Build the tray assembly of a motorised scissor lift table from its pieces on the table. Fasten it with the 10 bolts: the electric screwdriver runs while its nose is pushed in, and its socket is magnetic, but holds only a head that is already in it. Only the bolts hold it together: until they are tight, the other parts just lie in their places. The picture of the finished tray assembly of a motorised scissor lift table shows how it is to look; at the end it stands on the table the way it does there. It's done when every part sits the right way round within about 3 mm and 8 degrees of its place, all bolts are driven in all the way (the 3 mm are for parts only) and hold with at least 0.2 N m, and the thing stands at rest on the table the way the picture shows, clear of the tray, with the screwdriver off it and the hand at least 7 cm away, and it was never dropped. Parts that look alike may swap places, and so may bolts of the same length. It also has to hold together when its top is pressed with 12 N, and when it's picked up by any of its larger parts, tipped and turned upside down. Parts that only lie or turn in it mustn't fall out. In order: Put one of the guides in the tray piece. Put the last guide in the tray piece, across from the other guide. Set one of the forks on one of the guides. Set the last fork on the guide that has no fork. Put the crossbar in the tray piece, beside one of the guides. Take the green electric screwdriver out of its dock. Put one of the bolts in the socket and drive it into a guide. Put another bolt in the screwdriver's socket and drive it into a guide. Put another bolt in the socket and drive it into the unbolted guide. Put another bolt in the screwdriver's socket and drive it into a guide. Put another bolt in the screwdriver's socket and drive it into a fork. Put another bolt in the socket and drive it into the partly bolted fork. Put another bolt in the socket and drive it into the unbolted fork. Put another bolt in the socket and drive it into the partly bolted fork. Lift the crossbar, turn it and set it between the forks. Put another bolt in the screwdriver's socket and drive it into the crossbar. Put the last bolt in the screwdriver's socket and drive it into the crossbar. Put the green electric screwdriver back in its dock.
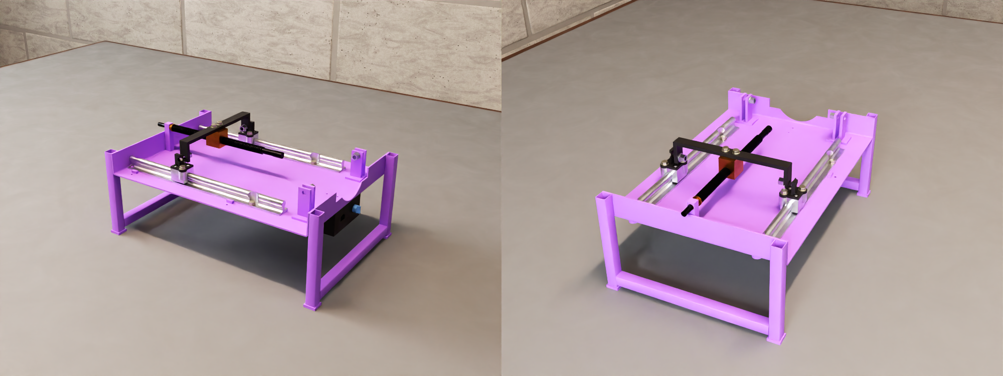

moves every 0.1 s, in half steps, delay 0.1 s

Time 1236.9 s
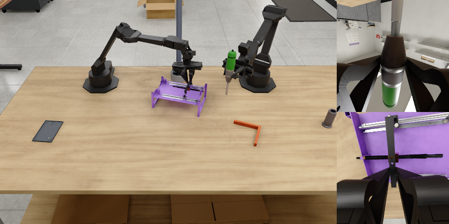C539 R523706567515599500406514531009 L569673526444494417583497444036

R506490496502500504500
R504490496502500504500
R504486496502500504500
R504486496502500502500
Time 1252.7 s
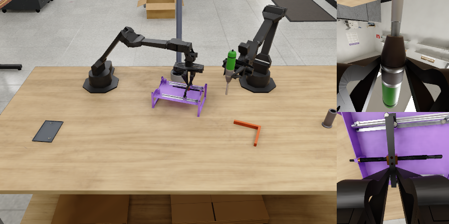C539 R523709567506600504405505531009 L569673526444494417583497444036

hold
hold
hold
hold
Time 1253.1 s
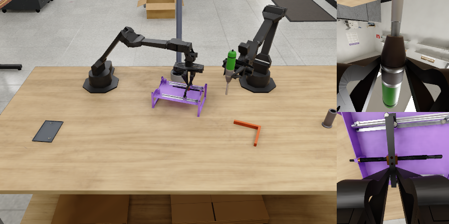C539 R523709567506600504405505531009 L569673526444494417583497444036

hold
hold
hold
hold
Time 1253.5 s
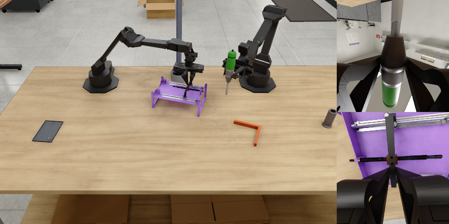C539 R523709567506600504405505531009 L569673526444494417583497444036

hold
hold
hold
hold
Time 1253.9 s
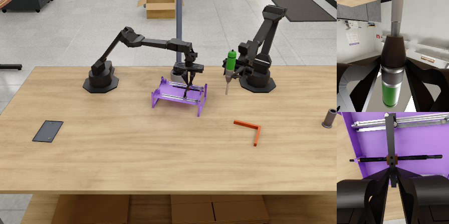C539 R523709567506600504405505531009 L569673526444494417583497444036

hold
hold
hold
hold
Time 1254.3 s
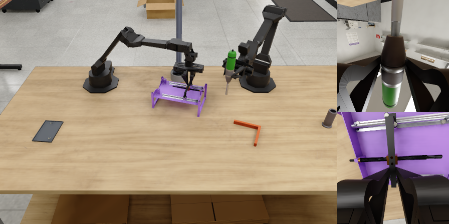C539 R523709567506600504405505531009 L569673526444494417583497444036

hold
hold
hold
hold
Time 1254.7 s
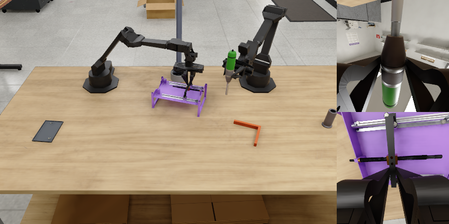C539 R523709567506600504405505531009 L569673526444494417583497444036

hold
hold
hold
hold
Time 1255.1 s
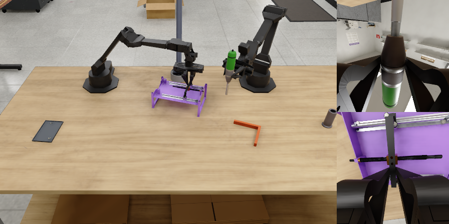C539 R523709567506600504405505531009 L569673526444494417583497444036

hold
R502478500
R504474500498500494514
R504472500498500494510
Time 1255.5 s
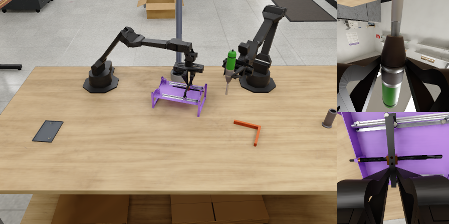C539 R523709567506600504405505531009 L569673526444494417583497444036

hold
hold
hold
R504464500
R504454500
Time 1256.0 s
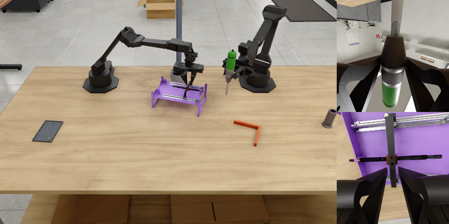C539 R523709567506600504405505531019 L569673526444494417583497444036

R502436494
R496420486498500496503
R483416467498502496500
R466426443498506494493
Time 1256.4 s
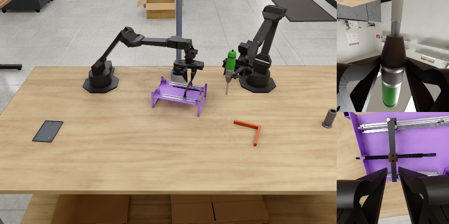C539 R523702566507600503405505531022 L569673526444494417583497444036

R449444414496510494500 L488472502494502504500
R438458392496512492496 L470474505494506504500
R426462382494514492500 L444472514494514504500
R420468381494514492500 L417466525494522504500
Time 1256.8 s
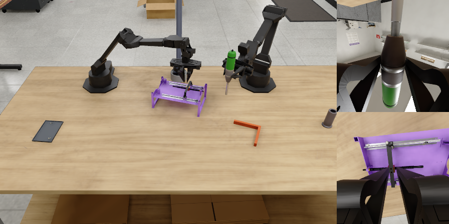C539 R516699554506600503406504534013 L567674526443494418582497443036

R416474385494514492500 L395460540494528504500
R412476391494514494500 L378456554494532504500
R408476395494514494500 L368454567494536506500
R402476399494514494503 L368454575494536506500
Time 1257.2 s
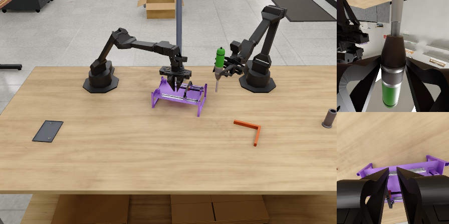C539 R504701537506600502409504540013 L554672532433495426574497433036

R399476403494512494500 L375452582494536506500
R393476408492514494496 L379452588494534506500
R389478412492514494500 L383452596494534506500
R387480416492514494500 L387452600494534508500
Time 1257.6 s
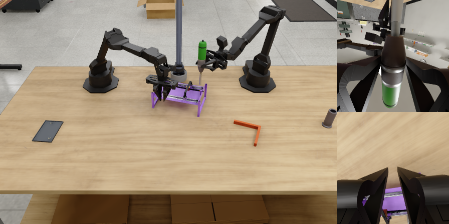C539 R486703520505600502412504548012 L532669546418495442558497418036

R381480422492514496500 L394452606496534508500
R377482426492514496500 L400454608496534508500
R374482432492514496500 L412454605496530508500
R372482438492514496500 L423456599496528508500
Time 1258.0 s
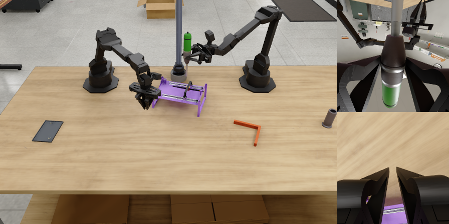C539 R470706509505600501415503553012 L517667561410494457544497410036

R368484446492514496500 L441456582496522508500
R366484455492514496500 L456460564496516508500
R365484461492514498500 L471462541498510508500
R365484467492514498500
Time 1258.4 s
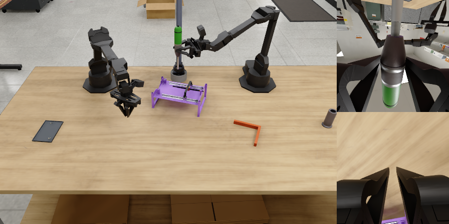C539 R446709499505600501420503560012 L506665576405494470530496405036

R363484473492514498500 L494462508498502510500
R361486479492514498500 L502458500
R359486487492514498500 L504456500
R358486493492516498500 L504456500496500512500
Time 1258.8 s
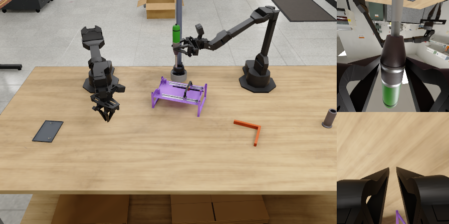C539 R424712495504600501425503566012 L505665578404494472529497404036

R360486501492516500500
R360488509492516500500
R362490517492514500500
R363492523492514500500 L504458498
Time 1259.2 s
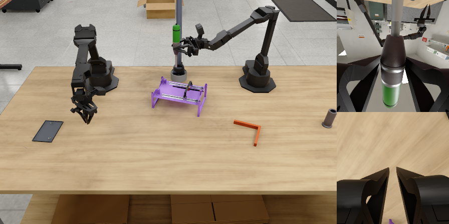C539 R401715496504600501430502572012 L505665578404494472529496404036

R365492531494514500500
R367494539494516500500
R370494546494516502500
R372494552492516502500
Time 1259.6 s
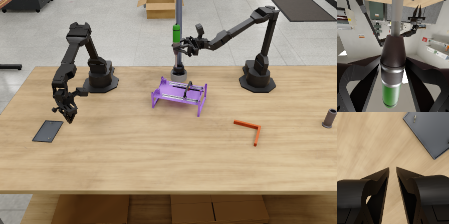C539 R379719501504600501436502577012 L505665578404494472528496404036

R376494558492514502500
R380496564494514502500
R394498562494514502500
R412504557494512502500
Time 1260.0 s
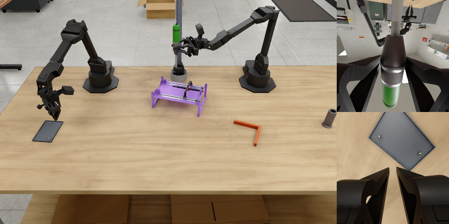C539 R360722511504600501442501581012 L505665578404494472528496404036

R435522544494510502500
R459544529498506502500
R476554515498504500500
R490556506500502500500
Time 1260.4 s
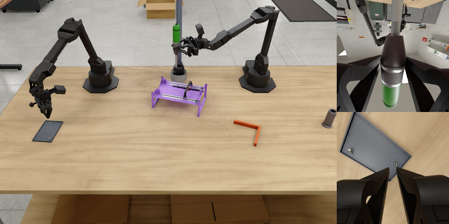C539 R349728519504600500447502585012 L505665578404494472528496404036

R496542502
hold
R498502496
R498488494496500502500
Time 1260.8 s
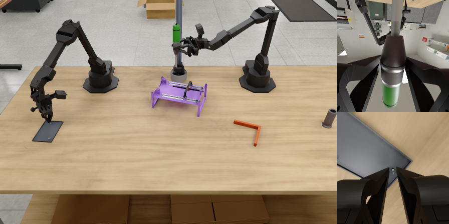C539 R349734520504600501447501585012 L505665578404494472528496404036

R496484492494500502500
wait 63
R498486494
R498490496496496502500
R500496498498494500500
R500498498498490500500
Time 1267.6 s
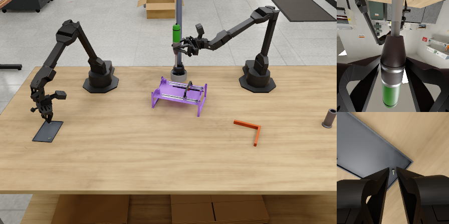C539 R349735520504600501446501584012 L505665578404494472529496404036

R500498498498488500500
R500500498498488500500
R502500498498488500500
R500498498498488500500
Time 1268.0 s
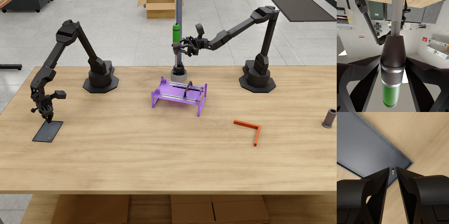C539 R349735520504600501441502580012 L505665578404494472529496404036

R500498498498488500500
R500498498498488500500
R500498498498488500500
R500498498498486500500
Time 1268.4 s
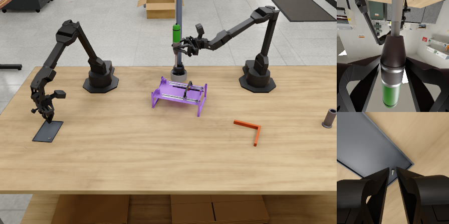C539 R349735520504600501435502576012 L505665578404494472529496404036

R502498498498486500500
R500494496498488500500
R500490496496490502500
hold
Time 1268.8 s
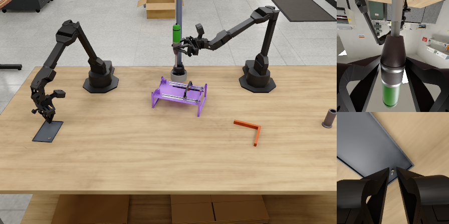C539 R349735520504600501430502571012 L505665578404494472529496404036

R500490494
R498486492
R498484490
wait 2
R496484490494500502500
hold
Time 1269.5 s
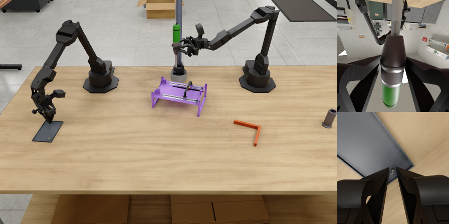C539 R349736520504600501428502570012 L505665578404494472529496404036

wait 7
R496488492496500502500
R498496494498500500500
R498504496
R498508496500500500500
R498508496
R498506496
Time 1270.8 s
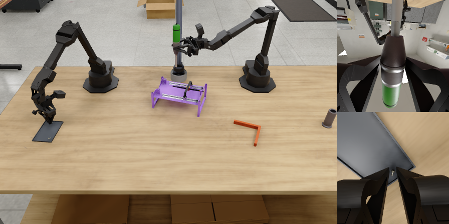C539 R349737520505600502428502570012 L505665578404493472529496404036

R498504494
R498502496
hold
R498500498500500500500
hold
R498500498
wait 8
R498494494498500502500
R498486492496500502495
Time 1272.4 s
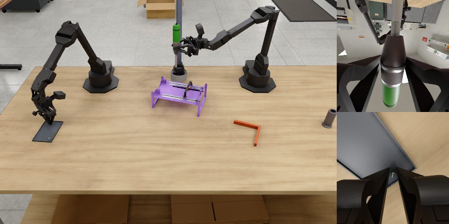C539 R349738520504600502428502570012 L505665578404493472529496404036

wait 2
R494486494
hold
R496488488
R495492482
R495492476
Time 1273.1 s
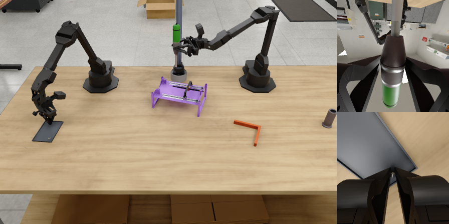C539 R349738519504600502428502570006 L505665578404493472529496404036

R497490474
R497486478
R499484484496500500506
R498482488
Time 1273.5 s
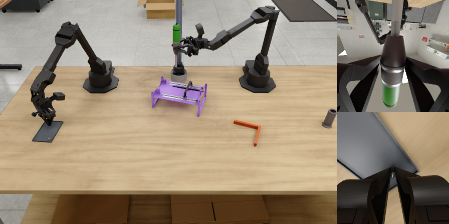C539 R349738517504600502429502570008 L505665578404493472529496404036

R498482490496500502500
R498472492
R500460494
R506456498492498504500
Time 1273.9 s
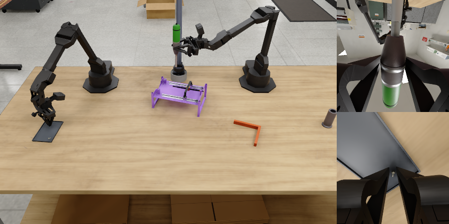C539 R349738517505600502429502570012 L505665578404493472529496404036

R508456502
R508462502
R504472500492498504503
hold
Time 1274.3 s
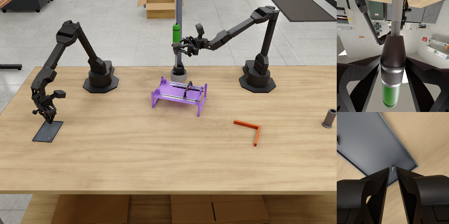C539 R351735519504600501428502570012 L505665578404493472529496404036

R500476494494500504500
R498480492494500502495
R498482492496500502500
R498484492
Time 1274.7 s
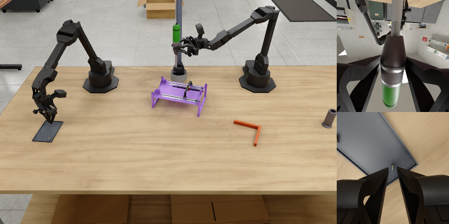C539 R351735519504600501428502570011 L505665578404493472529496404036

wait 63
R498492494496502502500
R498504498498504500500
R500514500500506500500
R500522502
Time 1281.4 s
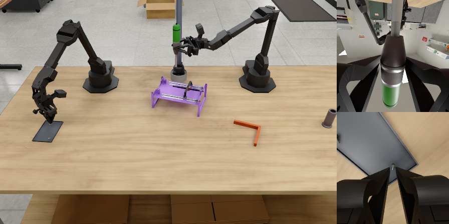C539 R351735519504600501429502570010 L505664578404493472529496404036

R500520500
hold
hold
hold
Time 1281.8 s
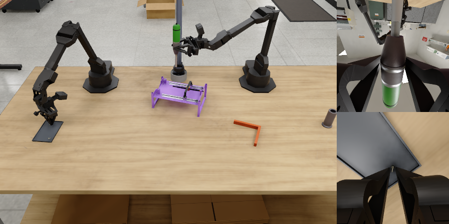C539 R351738519504600502430502571010 L505664578404493472529496404036

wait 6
R498498496
R498494496498500500489
hold
hold
hold
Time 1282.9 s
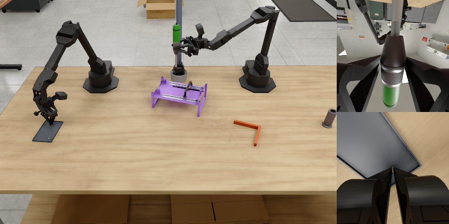C539 R351738519504600502430502571002 L505664578404493472529496404036

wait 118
R496490496
R496468492496500502500
R496444488494500504500
R504418486494498506500
